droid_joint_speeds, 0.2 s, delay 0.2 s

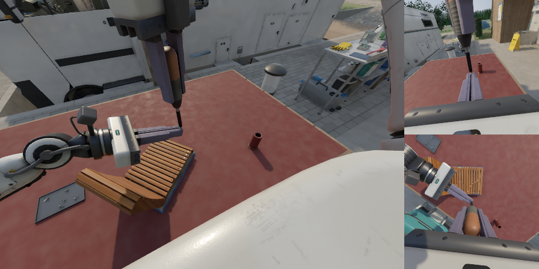R joints 128 25 -99 92 -55 97 32, 415 -91 373, 0 0 -100, 56 -83 0, 33. L joints 68 43 -79 116 -74 26 -35, 413 -80 245, 8 -94 -33, -100 -9 0, 2. Torso joints 344. Base. Head -25 50. Camera 140 -33 548, 58 -27 -77, -42 -91 0

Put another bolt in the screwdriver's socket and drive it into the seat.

[-0.01, 0.00, 0.00, 0.00, -0.01, 0.00, -0.01, 1.00, 0.00, 0.00, 0.00, 0.00, 0.00, 0.00, 0.00, 1.00, 0.000, 0.000, 0.000, 0.00, 0.00, 0.00]
